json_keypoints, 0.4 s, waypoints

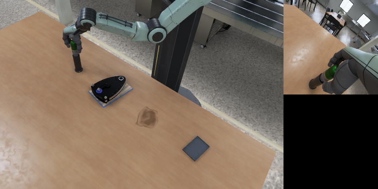R -212 -636 172, 0 0 -100, -94 -34 0, 54, tips 20 20 149, 31 93 150, 8 93 150, -14 48 80. Base. Camera 795 -870 998, -52 37 -77, 50 86 7
{"arm": {"points": [-211.7, -635.5, 291.7, -177.2, -623.0, 171.6, -246.6, -648.1, 171.8], "thumb": [19.6, 19.8, 148.6], "index": [30.6, 92.7, 150.0], "middle": [8.2, 92.6, 149.5], "ring": [-13.6, 48.4, 79.9]}, "base": [0.0, 0.0, 0.000]}

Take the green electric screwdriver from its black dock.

{"arm": {"points": [-211.8, -635.4, 291.9, -183.5, -625.3, 171.9, -240.5, -645.9, 172.0], "thumb": [19.7, 26.6, 148.7], "index": [30.6, 84.5, 150.0], "middle": [8.2, 86.0, 149.5], "ring": [-13.6, 48.4, 80.2]}}
